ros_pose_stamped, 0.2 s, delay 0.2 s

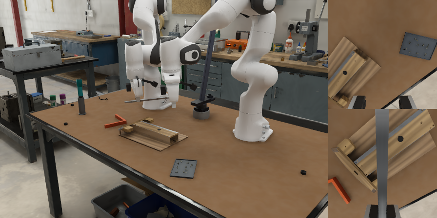R 445 -61 206, -2 5 -100, 56 83 3, 10. L 462 203 245, -5 3 -100, 70 71 -1, 44. Camera 1456 1135 686, -67 -67 -33, -70 71 -1
right_pose: {position: {x: 0.4451, y: -0.0607, z: 0.2058}, orientation: {x: -0.292, y: -0.956, z: -0.020, w: 0.014}}
right_gripper: {position: 0.0101}
left_pose: {position: {x: 0.4616, y: 0.2034, z: 0.2454}, orientation: {x: -0.379, y: -0.925, z: -0.006, w: 0.031}}
left_gripper: {position: 0.0443}

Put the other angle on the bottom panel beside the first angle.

right_pose: {position: {x: 0.3735, y: -0.0902, z: 0.1862}, orientation: {x: -0.044, y: -0.999, z: -0.017, w: 0.010}}
right_gripper: {position: 0.0075}
left_pose: {position: {x: 0.4742, y: 0.3008, z: 0.2232}, orientation: {x: -0.263, y: -0.964, z: -0.002, w: 0.025}}
